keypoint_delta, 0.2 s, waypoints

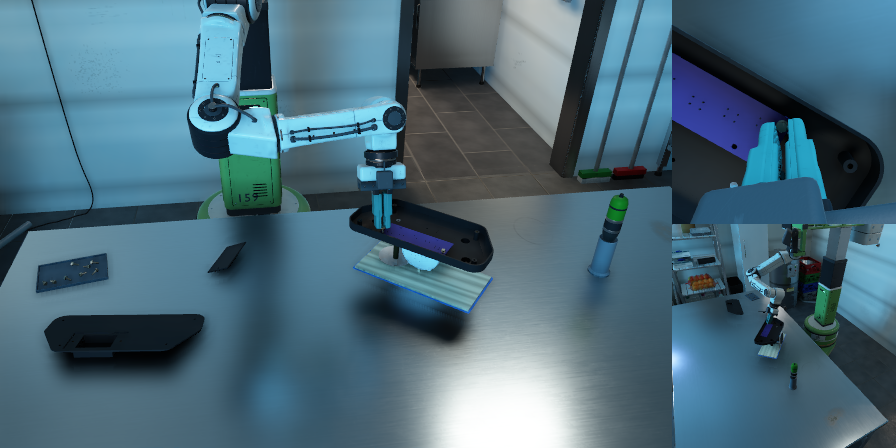R 101 706 1083, 4 94 -33, -99 0 -12, 8. Base. Camera 844, 0 55 84, 100 0 0

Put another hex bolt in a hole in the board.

R501502501496500499505500500
